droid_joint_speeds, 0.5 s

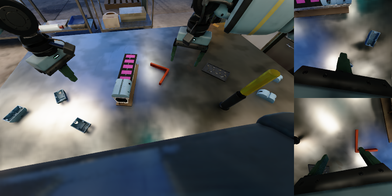R joints 135 44 -97 95 -81 91 -100, 551 -242 919, 1 0 -100, 49 87 1, 97. L joints 139 46 -103 100 101 -87 -68, 531 240 912, 0 -1 -100, -86 51 -1, 0. Torso joints 327. Base. Camera 206 -11 1212, 51 -9 -85, -17 -99 0

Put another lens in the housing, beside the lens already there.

[0.01, 0.50, -0.03, 0.08, -0.06, 0.06, -0.21, 0.12, -0.05, 0.01, 0.02, 0.00, -0.03, 0.00, 0.00, 0.99, 0.010, 0.000, 0.000, 0.000]
